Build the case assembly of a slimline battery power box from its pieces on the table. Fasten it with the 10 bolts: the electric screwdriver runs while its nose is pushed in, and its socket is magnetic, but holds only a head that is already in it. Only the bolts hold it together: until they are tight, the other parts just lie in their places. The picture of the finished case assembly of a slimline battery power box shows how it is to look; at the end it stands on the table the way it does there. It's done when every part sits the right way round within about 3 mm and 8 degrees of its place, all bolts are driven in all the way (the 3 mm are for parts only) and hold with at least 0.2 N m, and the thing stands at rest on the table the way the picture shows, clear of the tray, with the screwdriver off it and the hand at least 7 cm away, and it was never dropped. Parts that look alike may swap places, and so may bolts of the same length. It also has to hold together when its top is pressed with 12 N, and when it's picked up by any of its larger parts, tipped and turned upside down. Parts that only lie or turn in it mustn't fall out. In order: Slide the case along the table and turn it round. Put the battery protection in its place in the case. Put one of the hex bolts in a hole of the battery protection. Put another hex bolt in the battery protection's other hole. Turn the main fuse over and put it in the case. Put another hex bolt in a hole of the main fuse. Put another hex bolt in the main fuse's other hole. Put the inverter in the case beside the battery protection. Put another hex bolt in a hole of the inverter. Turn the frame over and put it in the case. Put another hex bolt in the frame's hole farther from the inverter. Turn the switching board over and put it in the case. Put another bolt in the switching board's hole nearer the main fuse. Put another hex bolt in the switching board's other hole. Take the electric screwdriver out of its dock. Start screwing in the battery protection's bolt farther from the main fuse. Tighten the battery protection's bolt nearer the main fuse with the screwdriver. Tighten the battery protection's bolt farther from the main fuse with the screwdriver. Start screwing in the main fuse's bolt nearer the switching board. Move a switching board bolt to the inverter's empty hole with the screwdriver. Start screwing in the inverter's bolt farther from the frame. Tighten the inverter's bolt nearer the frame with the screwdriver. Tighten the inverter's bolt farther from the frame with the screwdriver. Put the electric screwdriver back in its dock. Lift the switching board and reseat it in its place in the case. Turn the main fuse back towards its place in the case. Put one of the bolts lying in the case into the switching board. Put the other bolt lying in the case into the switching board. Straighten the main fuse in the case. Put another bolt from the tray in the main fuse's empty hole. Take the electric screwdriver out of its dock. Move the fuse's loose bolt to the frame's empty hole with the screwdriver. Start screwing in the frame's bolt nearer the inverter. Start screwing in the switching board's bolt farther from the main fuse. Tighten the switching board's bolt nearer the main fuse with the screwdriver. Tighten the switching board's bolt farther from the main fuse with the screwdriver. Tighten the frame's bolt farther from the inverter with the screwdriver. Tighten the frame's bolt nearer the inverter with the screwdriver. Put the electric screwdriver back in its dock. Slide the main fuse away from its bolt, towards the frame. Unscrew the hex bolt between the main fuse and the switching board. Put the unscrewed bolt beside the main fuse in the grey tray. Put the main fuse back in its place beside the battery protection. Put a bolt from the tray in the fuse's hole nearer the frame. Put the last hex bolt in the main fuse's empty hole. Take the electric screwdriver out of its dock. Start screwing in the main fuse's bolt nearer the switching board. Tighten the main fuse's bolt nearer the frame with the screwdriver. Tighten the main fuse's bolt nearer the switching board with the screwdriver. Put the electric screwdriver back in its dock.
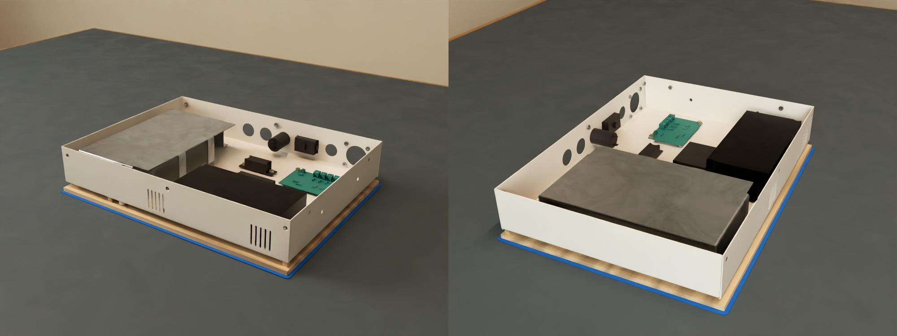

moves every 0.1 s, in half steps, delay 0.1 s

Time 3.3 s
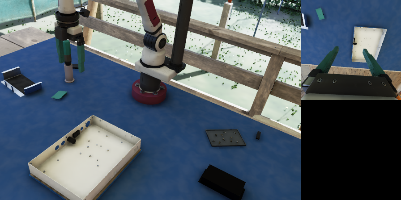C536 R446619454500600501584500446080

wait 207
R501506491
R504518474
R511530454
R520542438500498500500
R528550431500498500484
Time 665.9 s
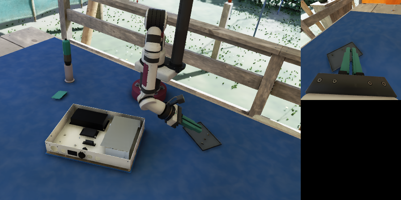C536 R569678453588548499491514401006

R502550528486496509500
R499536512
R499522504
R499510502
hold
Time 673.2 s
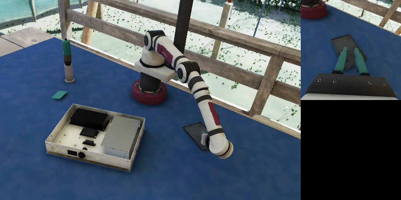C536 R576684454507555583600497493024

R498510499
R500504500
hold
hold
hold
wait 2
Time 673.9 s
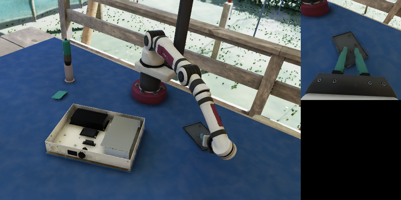C536 R576687454504557582600500495024

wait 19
R500500500500500500490
R500504503
R502508504
R502510504
R501510506
R501510506
R501510506
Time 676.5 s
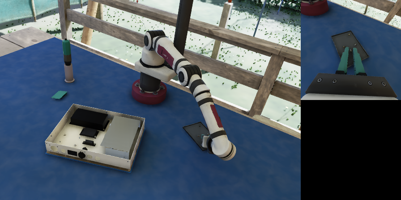C536 R576689455504557582600500495014

R501510506
R501510506
R502508504
R500506503
R500506503
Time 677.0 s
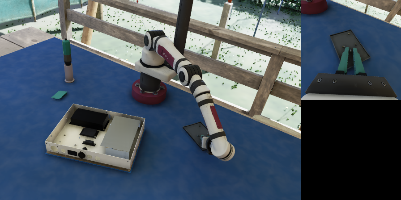C536 R576691456504557582600500495014

hold
R500500500
R498500499
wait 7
R500500500500500500486
hold
hold
hold
hold
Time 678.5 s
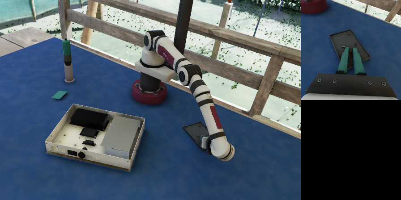C536 R576692456504557582600500495014

hold
hold
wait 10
R500498500
R498486499499500502500
R495470496499502504500
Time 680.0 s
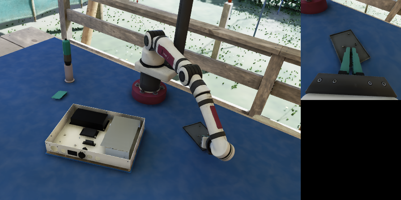C536 R576691456504557582600500495006

R480464483498514516500
R465468470494526528500
R453472459493534537500
R446474456493540544500
R440476454491544546500
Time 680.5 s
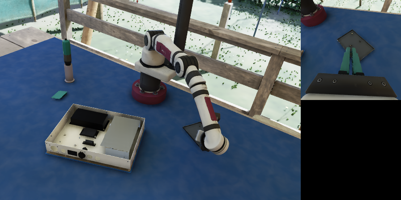C536 R568683449508563578594522473006

R437478454491546546500
R435482457494546545500
R434486462495546544500
R433488463494548542500
R430490464494548542500
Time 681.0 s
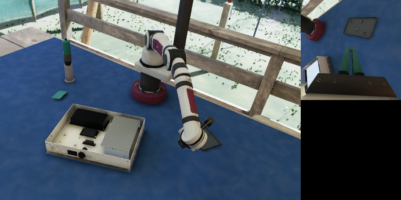C536 R551678437512571569558552436006

R431490465495548541500
R432492468495550541500
R431492469496550539500
R430492471496550539500
R427494474495552538500
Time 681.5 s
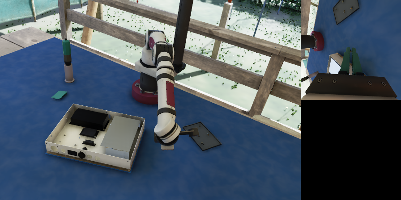C536 R531675428514579559501560420006

R425494478496554536500
R423492481496554536500
R423490484497552538500
R423490486497552535500
R421492487498554533500
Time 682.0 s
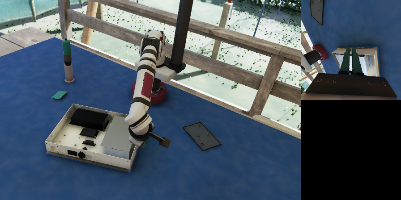C536 R511673423513586549443547433006

R423494491498556533500
R423498494498556533500
R424502496496556532500
R422506498496556532500
R421506500496556529500
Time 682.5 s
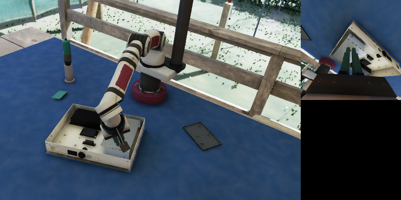C536 R490672421511591540406523473006

R420506501496554529500
R429506503497548525500
R445508504498540520500
R465514504498526513500
R482520501499512509500
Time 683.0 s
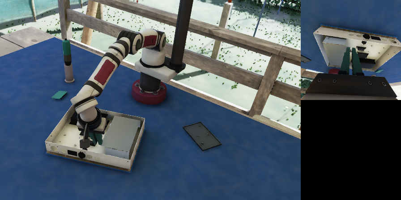C536 R471674422507594534401501517006

R493514500499504504500
hold
hold
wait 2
R500502500
hold
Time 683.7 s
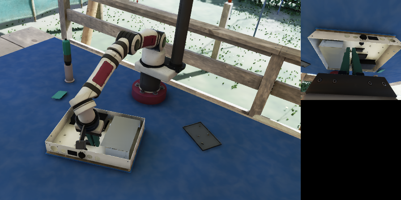C536 R470676422505594533402499520006

R500500500
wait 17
R508500499
R520502497497500500500
R531502495496500502500
R537500493496500502500
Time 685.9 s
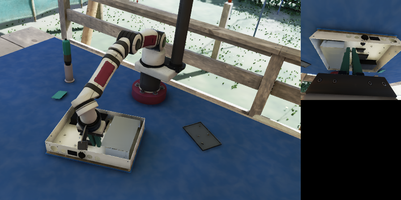C536 R472677422505594532402498520006

R540500492496500502500
R543500492495502504500
R545500493495502504500
R545500493495500504500
R546502491496500502500
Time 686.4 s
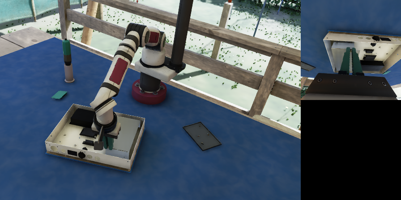C536 R483677420502596528402496520006

R546502491496500502500
R541506491493500503500
R536512491
R524524495497500500500
R510538500
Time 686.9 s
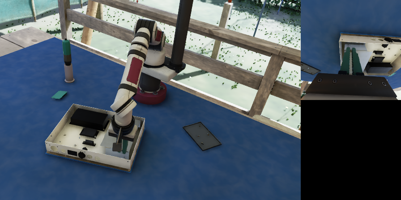C536 R494678417499597524402494520006

R503540500
R501534498
R501524498
hold
hold
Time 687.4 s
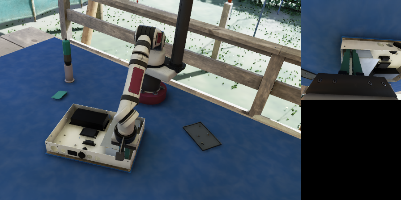C536 R496687417499597523402494520006

hold
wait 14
R500502500
R499504502
R499506502
hold
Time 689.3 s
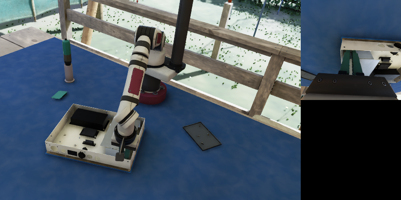C536 R496688417499597523402494520006

R500504500
R500504500
R500504500
R500504500
R500504500
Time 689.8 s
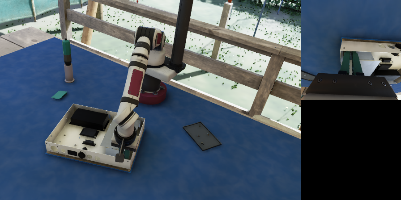C536 R496689417499597523402494520006

R500504500
R500504500
R500504500
hold
R500500500
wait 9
R499502502
R500504503
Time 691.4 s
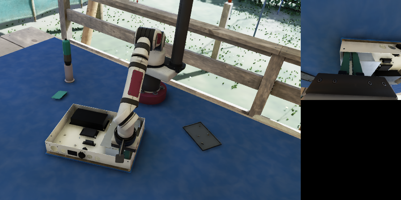C536 R496690417499597523402494520006

hold
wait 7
R499504504
R498504506
hold
R498504506
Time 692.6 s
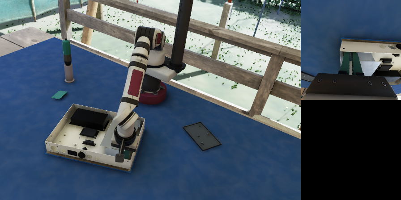C536 R496690418499597522402495520006

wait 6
R499502504
R500502503
hold
R500500503
hold
R500500503502500501514
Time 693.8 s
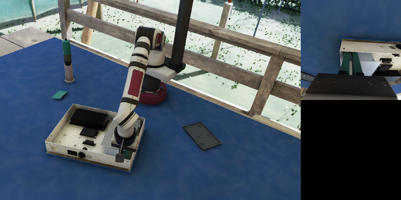C536 R496690418499597523402494520006

R500500503502500501504
hold
hold
R500500500
hold
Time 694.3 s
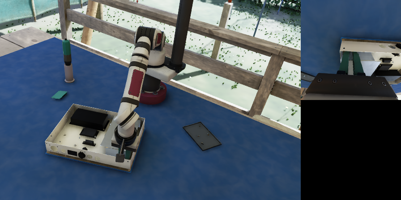C536 R496690418499597523402494520010

hold
hold
hold
hold
hold
hold
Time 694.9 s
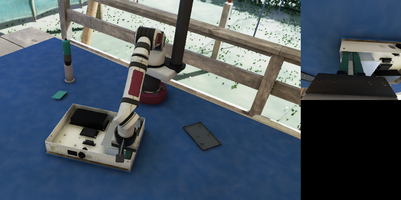C536 R496690418499597523402494520010

hold
hold
hold
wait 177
R500492497
R500472493
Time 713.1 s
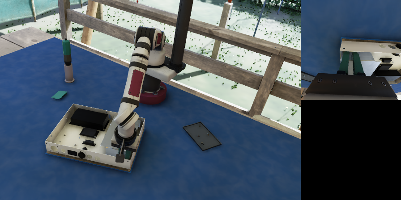C536 R496690418499597523402494520010

R498452489
R498446489
R492446494
R480448503502500504500
R462456515506498509512
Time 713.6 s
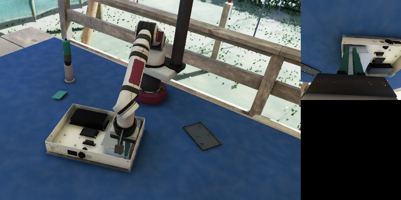C536 R494677416498597523402493520010

R435468532508496516500
R414480544510494520540
R406492551514492522540
R404500554515492523540
R405502559515490523534
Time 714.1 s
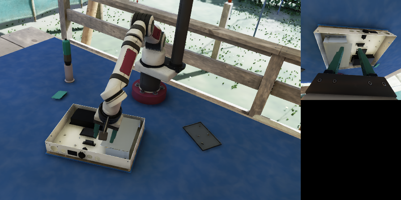C536 R474671426482594530404477514053

R407502563514488522500
R410500563516488522500
R411496564518486520500
R416494565518484520500
R417490566519482519500
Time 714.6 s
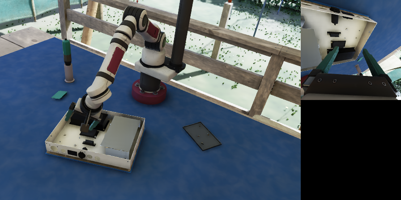C536 R450670442461584539409459499080

R419486570520482517500
R421484574521480515500
R424484578524476515500
R425486579525474513500
R428488581525472510500
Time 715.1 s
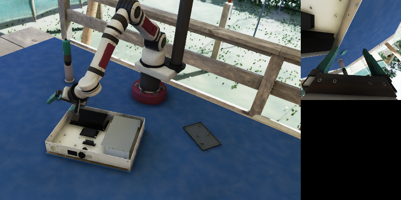C536 R429666462443569544418449473080

R433490582527468507500
R440494585530464502500
R451498588534460497500
R466508591536456491500
R486520591533452485500
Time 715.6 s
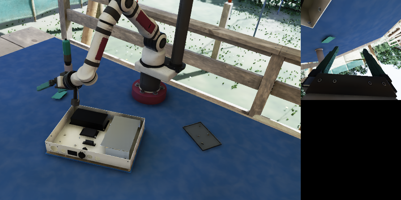C536 R412665484428557539434460436080

R506532586532452476500
R528542580530454472500
R546550573525458469500
R552556558518466471500
R542558538511478478500
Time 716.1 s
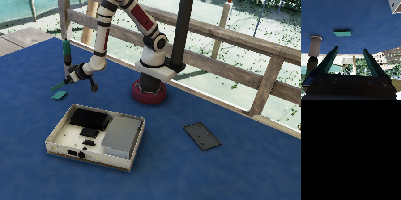C536 R418675506428566523464493407080

R525552523505488486500
R506538512503496492500
R495524506
R496512502
hold
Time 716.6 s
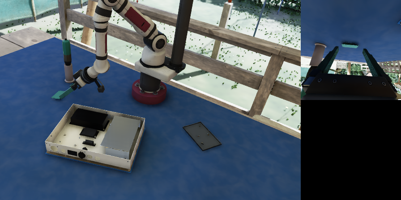C536 R422686510433571520472500404080

hold
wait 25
R495504504
R486510509500502500500
R479518512502504501500
R477522511
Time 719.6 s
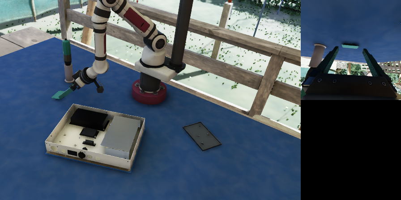C536 R421687511433571520471500404080

R481520506500500500500
R485514504
R490508503
R497504500
hold
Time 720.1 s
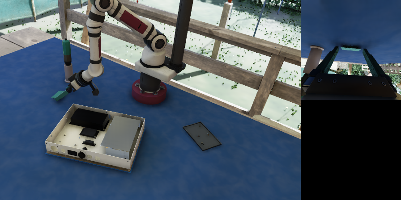C536 R416692513433571521470500405080

R500500500500500500460
R500500500500500500460
R500500500500500500460
R500500500500500500460
R500500500500500500490
